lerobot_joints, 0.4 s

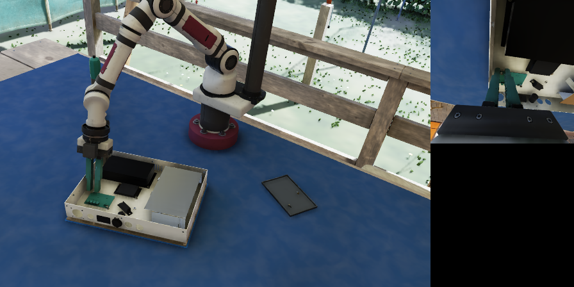R joints 17 44 103 22 26 -73, 453 -94 32, 26 11 -96, -41 91 -1, 10. Camera 969 546 768, -71 -39 -58, -54 84 9
{"j1.pos": 17.3, "j2.pos": 44.2, "j3.pos": 102.8, "j4.pos": 21.8, "j5.pos": 26.2, "j6.pos": -73.3, "grip.pos": 12}

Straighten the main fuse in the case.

{"j1.pos": 17.0, "j2.pos": 40.5, "j3.pos": 103.4, "j4.pos": 17.3, "j5.pos": 30.4, "j6.pos": -65.3, "grip.pos": 12}
